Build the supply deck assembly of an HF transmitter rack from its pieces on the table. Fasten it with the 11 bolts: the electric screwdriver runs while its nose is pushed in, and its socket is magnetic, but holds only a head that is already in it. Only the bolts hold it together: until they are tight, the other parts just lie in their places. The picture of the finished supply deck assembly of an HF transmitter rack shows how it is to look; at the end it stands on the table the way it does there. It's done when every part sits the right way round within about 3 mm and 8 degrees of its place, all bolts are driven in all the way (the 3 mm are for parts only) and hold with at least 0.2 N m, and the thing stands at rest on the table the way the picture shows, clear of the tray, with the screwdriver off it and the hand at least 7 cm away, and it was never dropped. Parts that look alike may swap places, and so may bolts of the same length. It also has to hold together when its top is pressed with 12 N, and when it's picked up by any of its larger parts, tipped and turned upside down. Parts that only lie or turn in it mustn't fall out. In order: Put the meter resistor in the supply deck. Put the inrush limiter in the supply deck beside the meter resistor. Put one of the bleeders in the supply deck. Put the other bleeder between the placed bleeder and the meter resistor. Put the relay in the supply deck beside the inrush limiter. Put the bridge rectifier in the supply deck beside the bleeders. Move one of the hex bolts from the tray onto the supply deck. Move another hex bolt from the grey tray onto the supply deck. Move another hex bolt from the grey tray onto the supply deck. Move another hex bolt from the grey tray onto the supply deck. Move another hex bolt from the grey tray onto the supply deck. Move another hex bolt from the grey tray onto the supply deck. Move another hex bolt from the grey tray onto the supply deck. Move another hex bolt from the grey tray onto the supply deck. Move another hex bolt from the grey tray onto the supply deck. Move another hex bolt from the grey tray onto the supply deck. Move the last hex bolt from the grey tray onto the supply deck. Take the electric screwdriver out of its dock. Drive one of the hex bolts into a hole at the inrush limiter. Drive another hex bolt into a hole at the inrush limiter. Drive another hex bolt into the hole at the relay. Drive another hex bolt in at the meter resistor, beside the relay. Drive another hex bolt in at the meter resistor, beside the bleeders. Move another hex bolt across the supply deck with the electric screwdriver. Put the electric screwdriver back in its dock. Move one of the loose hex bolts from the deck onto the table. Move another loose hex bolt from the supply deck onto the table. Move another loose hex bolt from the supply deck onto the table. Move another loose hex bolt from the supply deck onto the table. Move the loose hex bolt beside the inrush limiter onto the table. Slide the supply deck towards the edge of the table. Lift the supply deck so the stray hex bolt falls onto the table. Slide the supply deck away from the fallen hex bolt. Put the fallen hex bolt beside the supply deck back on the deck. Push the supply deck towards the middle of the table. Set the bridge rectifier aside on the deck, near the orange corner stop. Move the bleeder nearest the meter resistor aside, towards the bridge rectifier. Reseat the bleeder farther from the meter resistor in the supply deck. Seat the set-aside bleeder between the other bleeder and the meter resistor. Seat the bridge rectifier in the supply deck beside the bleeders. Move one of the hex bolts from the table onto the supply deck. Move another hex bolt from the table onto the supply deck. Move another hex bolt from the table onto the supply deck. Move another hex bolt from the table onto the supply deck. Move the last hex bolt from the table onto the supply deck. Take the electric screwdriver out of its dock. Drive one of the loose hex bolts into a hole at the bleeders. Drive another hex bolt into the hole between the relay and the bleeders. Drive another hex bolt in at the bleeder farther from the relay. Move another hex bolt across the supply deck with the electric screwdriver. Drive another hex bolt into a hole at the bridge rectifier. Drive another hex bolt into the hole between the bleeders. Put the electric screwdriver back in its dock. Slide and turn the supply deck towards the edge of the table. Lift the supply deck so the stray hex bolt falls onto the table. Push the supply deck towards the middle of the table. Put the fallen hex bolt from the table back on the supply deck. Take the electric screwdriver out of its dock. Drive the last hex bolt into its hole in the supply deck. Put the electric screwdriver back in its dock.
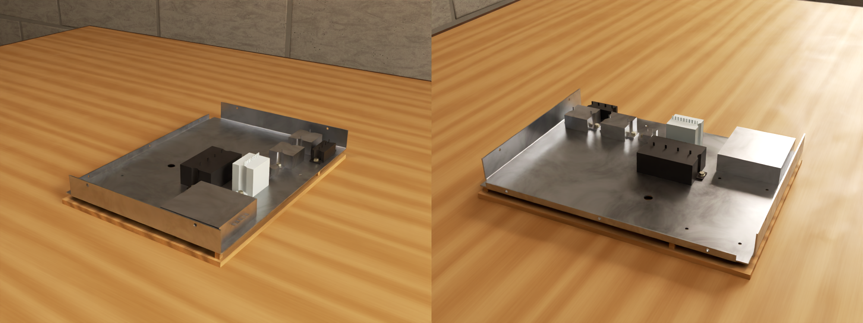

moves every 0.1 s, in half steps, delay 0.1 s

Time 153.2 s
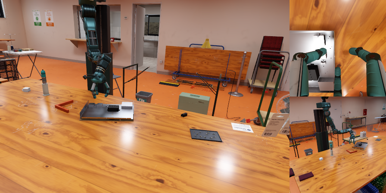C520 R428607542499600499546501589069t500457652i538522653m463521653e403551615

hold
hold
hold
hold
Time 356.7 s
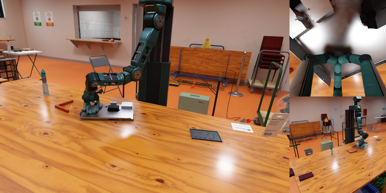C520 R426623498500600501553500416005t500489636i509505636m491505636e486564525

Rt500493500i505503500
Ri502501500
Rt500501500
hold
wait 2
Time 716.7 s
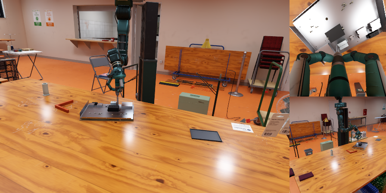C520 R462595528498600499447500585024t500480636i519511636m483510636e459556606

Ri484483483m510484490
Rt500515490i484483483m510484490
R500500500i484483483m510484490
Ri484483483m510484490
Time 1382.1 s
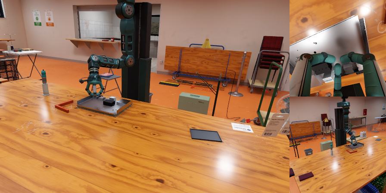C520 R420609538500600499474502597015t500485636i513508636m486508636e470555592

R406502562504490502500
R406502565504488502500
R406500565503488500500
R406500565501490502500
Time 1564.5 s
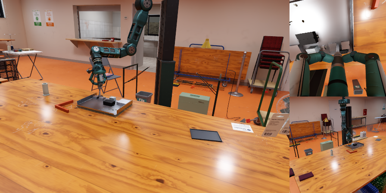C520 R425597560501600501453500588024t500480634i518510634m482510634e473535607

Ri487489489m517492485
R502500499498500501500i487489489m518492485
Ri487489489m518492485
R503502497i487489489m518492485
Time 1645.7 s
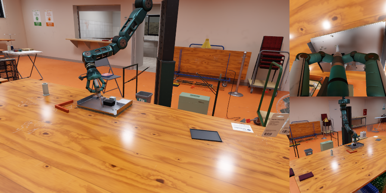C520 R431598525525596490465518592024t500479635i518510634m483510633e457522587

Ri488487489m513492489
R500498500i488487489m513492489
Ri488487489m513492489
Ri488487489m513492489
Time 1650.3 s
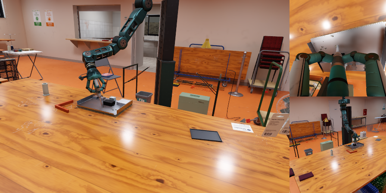C520 R431598525525596490465518592024t500479635i518510634m483510634e458522587

Ri488488489m514491489
Ri488488489m514491489
Ri488488489m514491489
Ri488488489m514491489
Ri488488489m514491489
Ri488488489m514491489
Ri488488489m514491489
Ri488488489m514491489
Ri488488489
Ri488488489
Ri488488489
Ri488488489
Ri488488489
Ri488488489
Ri488488489
Ri488488489
Ri488488489
Ri488488489
Ri488488489
Ri488488489
Ri488488489
Ri488488489
Ri488488489
Ri488488489
Ri488488489
Ri488488489
Ri488488489
Ri488488489
Ri488488489
Ri488488489
Ri488488489
Ri488488489
Ri488488489
Ri488488489
Ri488488489m514491488
Ri488488489m514491488
Ri488488489m514491488
Ri488488489m514491488
Ri488488489m514491488
Ri488488489m514491488
R502498499i488488489m514491488
R503498497i488488489m514491488
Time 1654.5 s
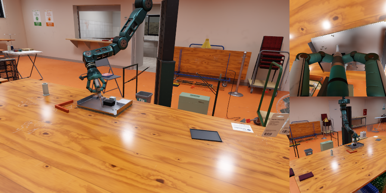C520 R432598525525596490465518592024t500479635i518510634m483510634e458523587

R506498498i488488489m514491488
Ri488488489m514491488
Ri488488489m514491488
Ri488488489m514491488
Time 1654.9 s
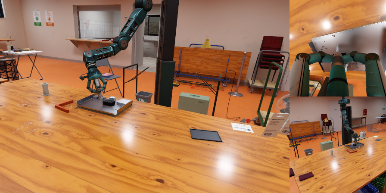C520 R433597525525596490465518592024t500479635i518510634m483510634e459523587

Ri488488489m514491488
Ri488488489m514491488
Ri488488489m514491488
Ri488488489m514491488
Ri488488489m514491488
Ri488488489m514491488
Ri488488489m514491488
Ri488488489m514491488
Ri488488489m514491488
Ri488488489m514491488
Ri488488489m514491488
Ri488488489m514491488
Ri488488489m514491488
Ri488488489m514491488
Ri488488489m514491488
Ri488488489m514491488
Ri488488489m514491488
Ri488488489m514491488
Ri488488489m514491488
Ri488488489m514491488
Ri488488489m514491488
Ri488488489m514491488
Ri488488489m514491488
Ri488488489m514491488
Ri488488489m514491488
Ri488488489m514491488
Ri488488489m514491488
Rt500511492i488488489m514491488
Ri488488489m514491488
Ri488488489m514491488
Ri488488489m514491488
Ri488488489m514491488
Ri488488489m514491488
Ri488488489m514491488
Ri488488489m514491488
Ri488488489m514491488
Ri488488489m514491488
Ri488488489m514491488
R502500499i488488489m514491488
Ri488488489m514491488
Ri488488489m514491488
Ri488488489m514491488
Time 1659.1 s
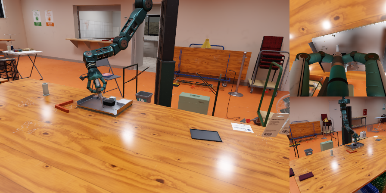C520 R433598524525596490465518592024t500479635i518510634m483510633e459523587

Ri488488490m514491488
Ri488488490m514491488
Ri488488490m514491488
Ri488488490m514491488
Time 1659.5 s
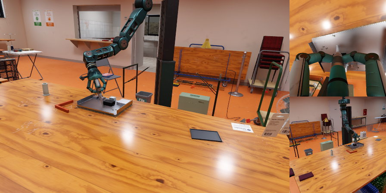C520 R433598524525596490465518592024t500479635i518510634m483510634e459523587

Ri488488490m514491488
Ri488488490m514491488
Ri488488490m514491488
Ri488488490m514491488
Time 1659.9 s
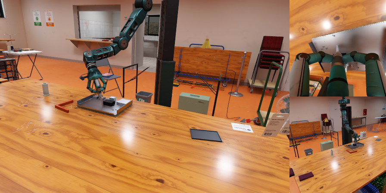C520 R433598524525596490465518592024t500479635i518510634m483510634e459523587

Ri488488490m514491488
Ri488488490m514491488
Ri488488490m514491488
Ri488488490m514491488
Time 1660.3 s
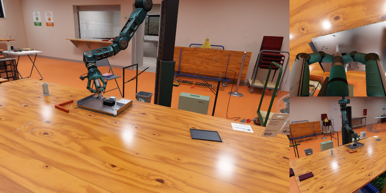C520 R433598524525596490465518592024t500479635i518510634m483510634e459523587

Ri488488490m514491488
Ri488488490m515491488
Ri488488490m515491488
Ri488488490m515491488
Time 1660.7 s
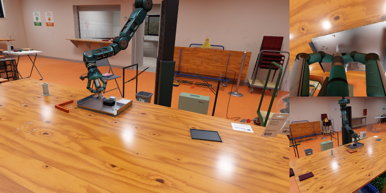C520 R433598524525596490465518592024t500479635i518510634m483510634e459523587

Rt500511493i487488490m515491488
Ri487488490m515491488
Ri487488490m515491488
Ri487488490m515491488
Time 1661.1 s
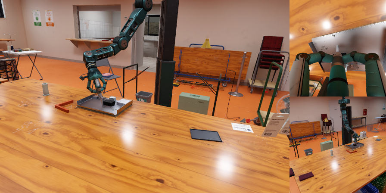C520 R433598524525596490465518592024t500479635i518510634m483510634e459523587

Ri487488490m515491488
Ri487488490m515491488
Ri487488490m515490488
Ri487488490m515490488
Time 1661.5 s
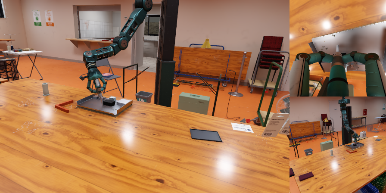C520 R433598524525596490465518592024t500479635i518510634m483510634e459523587

Ri487488489m515490487
Ri487488489m515490487
Ri487488489m515490487
Ri487488489m515490487
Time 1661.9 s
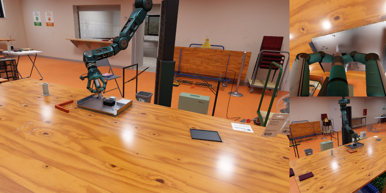C520 R433598525525596490465518592024t500479635i518510634m483510634e459523587

Ri487488489m515490487
Ri487488489m515490487
Ri487488489m515490487
Ri487488489m515490487
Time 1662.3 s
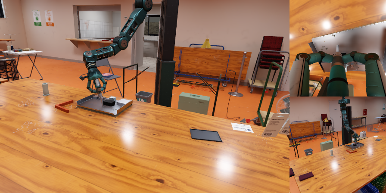C520 R433598525525596490465518592024t500479635i518510634m483510634e459523587

Ri487488489m515490487
Ri487488489m515490487
Ri487488489m515490487
Ri487488489m515490487
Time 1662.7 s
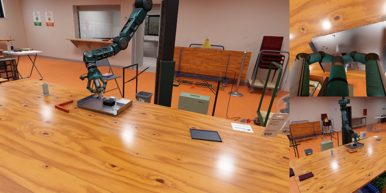C520 R433598525525596490465518592024t500479635i518510634m483510634e459523587

Ri487488489m515490487
Ri487488489m515490487
R503500500i487488489m515490487
R504500499i487488489m515490487
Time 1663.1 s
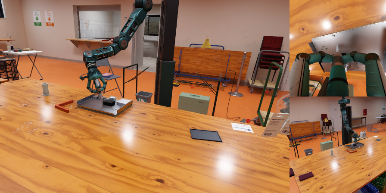C520 R433598524525596490465518592024t500479635i518510634m483510634e459523587

Ri487488489m515490487
Ri487488489m515490487
Ri487488489m515490487
Ri487488489m515490487
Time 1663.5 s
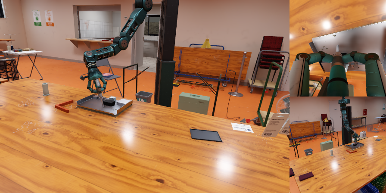C520 R433598524525596490465518592024t500479635i518510634m483510634e459523587

Ri487488489m515490487
Ri487488489m515490487
Ri487488489m515490487
Ri487488489m515490487
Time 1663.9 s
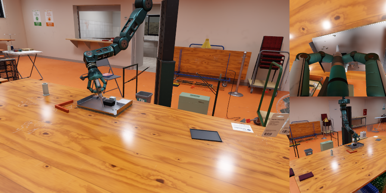C520 R433598524525596490465518592024t500479635i518510634m483510634e459523587

Ri487488489m515490487
Ri487488489m515490487
Ri487488489m515490487
Ri487488489m515490487
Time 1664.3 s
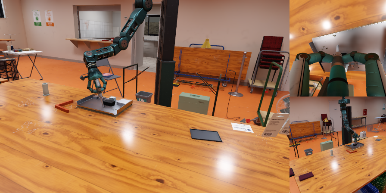C520 R433598524525596490465518592024t500479635i518510634m483510634e459523587

Ri487489489m515490487
Ri487489489m515490487
Ri487489489m515490487
Ri487489490m515490488
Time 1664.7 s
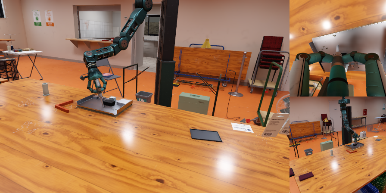C520 R433598524525596490465518592024t500479635i518510634m483510634e459523587

Ri487489490m515490488
Ri487489489m515490487
Ri487489489m515490487
Ri487489489m515490487
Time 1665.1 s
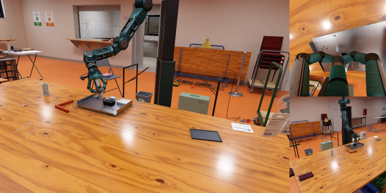C520 R433598524525596490465518592024t500479635i518510634m483510634e459523587

Ri487489490m515490488
Ri487489490m515490488
Ri487489489m515490487
Ri487489489m515490487
